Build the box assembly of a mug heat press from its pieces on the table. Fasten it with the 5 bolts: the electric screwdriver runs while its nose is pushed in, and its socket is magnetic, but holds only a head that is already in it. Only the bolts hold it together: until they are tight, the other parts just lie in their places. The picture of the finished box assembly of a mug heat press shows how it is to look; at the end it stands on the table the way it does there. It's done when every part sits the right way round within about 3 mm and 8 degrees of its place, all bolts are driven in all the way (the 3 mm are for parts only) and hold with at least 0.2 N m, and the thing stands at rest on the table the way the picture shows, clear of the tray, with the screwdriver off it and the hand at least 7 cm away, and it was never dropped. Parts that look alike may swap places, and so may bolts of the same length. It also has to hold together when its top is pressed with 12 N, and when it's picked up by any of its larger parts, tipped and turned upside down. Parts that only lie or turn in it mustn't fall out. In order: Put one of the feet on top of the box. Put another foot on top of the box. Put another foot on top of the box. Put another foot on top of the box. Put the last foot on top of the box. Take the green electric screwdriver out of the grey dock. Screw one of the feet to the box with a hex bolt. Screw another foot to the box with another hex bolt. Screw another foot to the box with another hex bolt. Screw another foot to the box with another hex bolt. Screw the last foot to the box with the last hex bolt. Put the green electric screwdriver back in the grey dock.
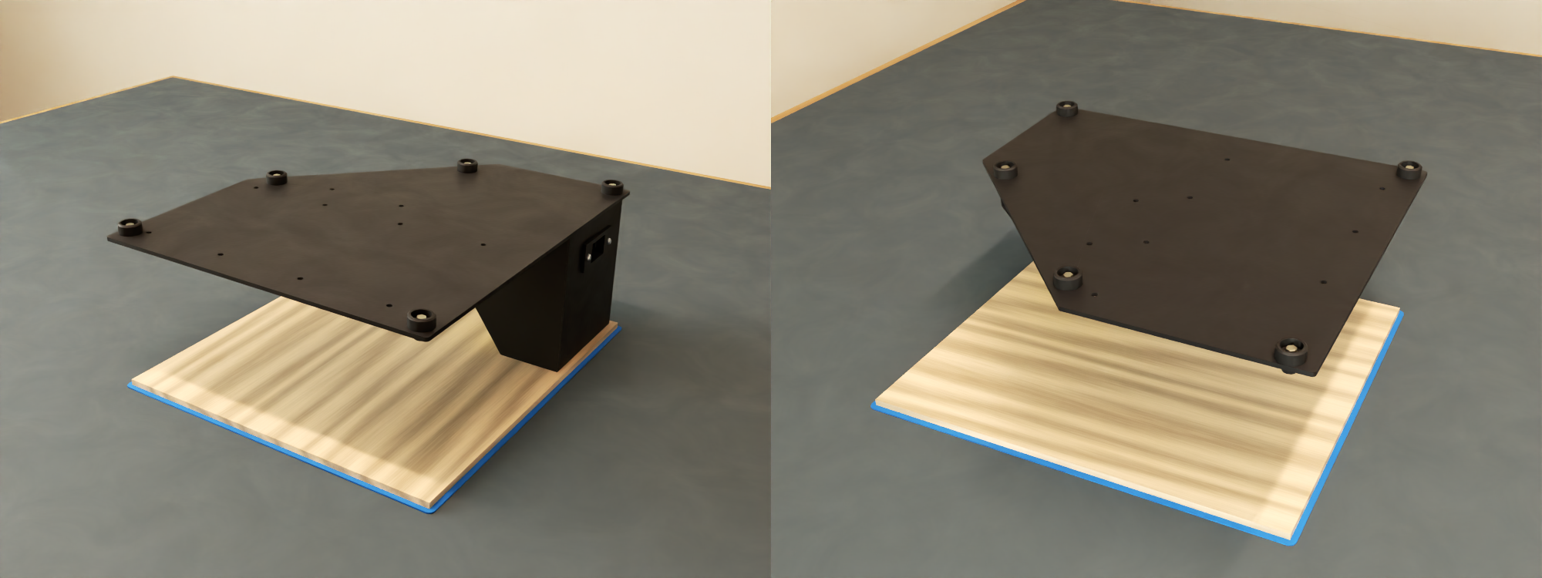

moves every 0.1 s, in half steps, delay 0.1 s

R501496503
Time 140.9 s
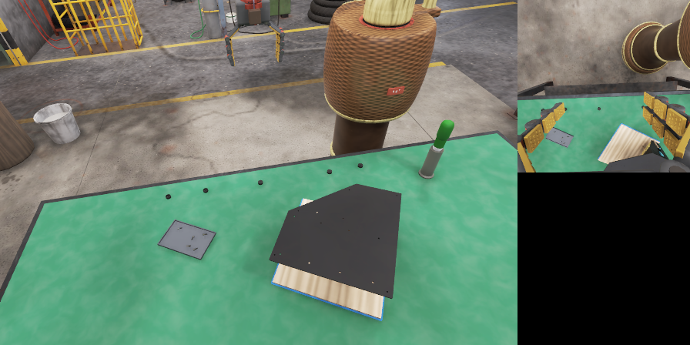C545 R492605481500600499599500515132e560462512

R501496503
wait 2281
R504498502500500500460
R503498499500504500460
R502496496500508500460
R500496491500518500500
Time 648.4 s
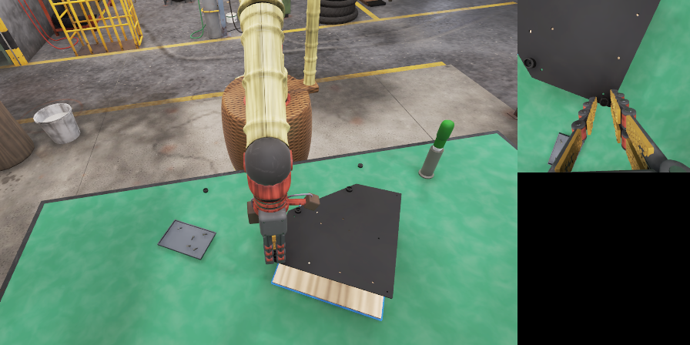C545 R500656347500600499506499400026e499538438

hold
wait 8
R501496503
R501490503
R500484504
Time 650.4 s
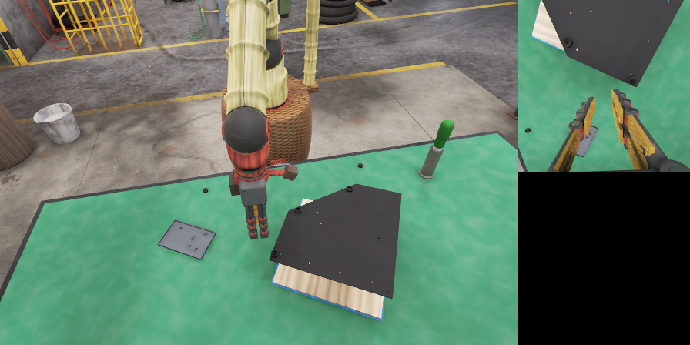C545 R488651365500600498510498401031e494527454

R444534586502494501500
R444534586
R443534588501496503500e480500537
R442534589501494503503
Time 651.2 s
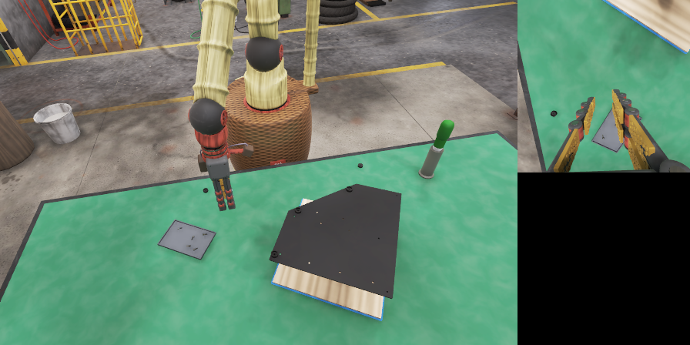C545 R464666399500600499518499402033e485524470

R441534587501494503500
R441536587501494503500
R442536582501496503505
R446540578502496501500
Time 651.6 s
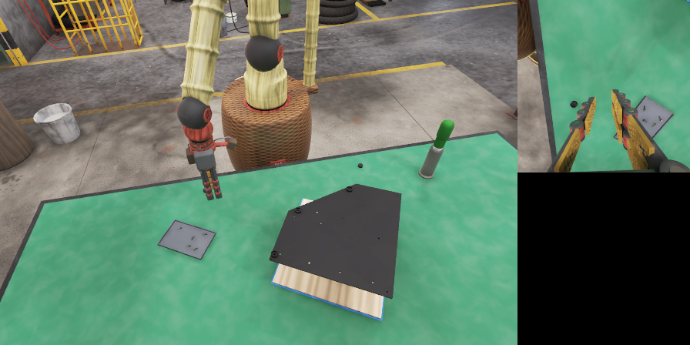C545 R452674416499600498522499402028e480525475

R457538566
R470534552501496503500
R483524532
R492514514
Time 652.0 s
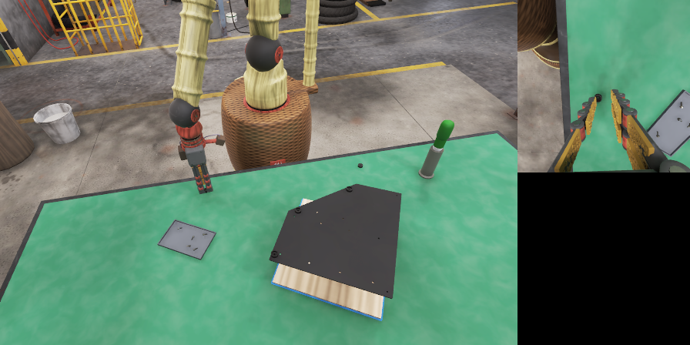C545 R444682428499600499524499403028e476527476

R500506504
hold
hold
R501496503500500500500
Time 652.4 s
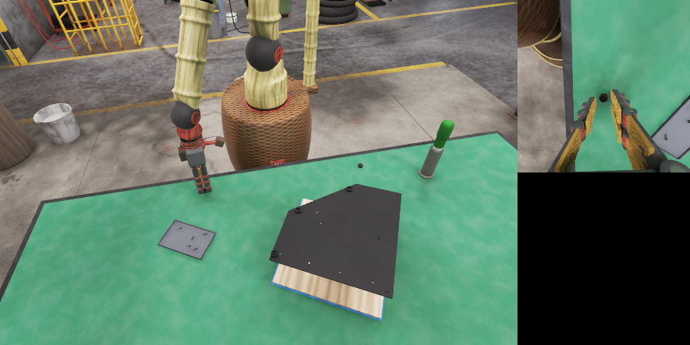C545 R443684429498600499524500403028e475528476

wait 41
R499500502
R499506502
R501510503
R503514504
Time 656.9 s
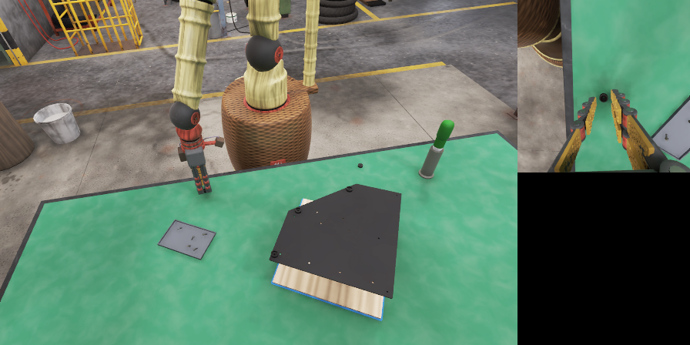C545 R443685429499600499524500403028e474528475

R503510504
R503508504
hold
hold
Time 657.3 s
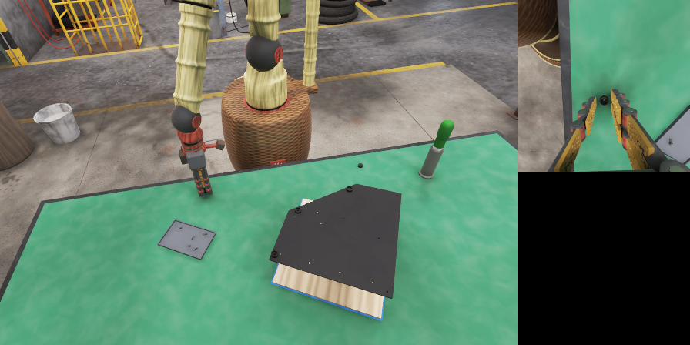C545 R443687429499600499524500403028e474530473

R502496501500500500484
hold
hold
hold
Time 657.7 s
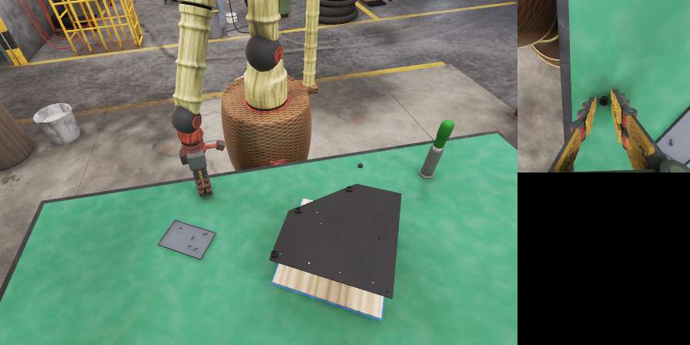C545 R444687429499600499524500403025e474530473

hold
hold
hold
R501498503500500500495
